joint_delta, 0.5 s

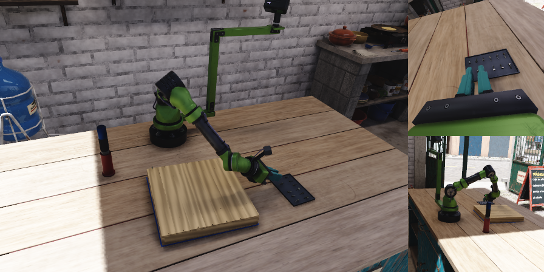R joints 18 56 40 98 40 43 42, 443 273 56, 2 87 -49, 100 -3 0, 14. Camera 1088 -319 751, -76 35 -55, 39 92 5

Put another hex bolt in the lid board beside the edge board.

R491569518448473507490500
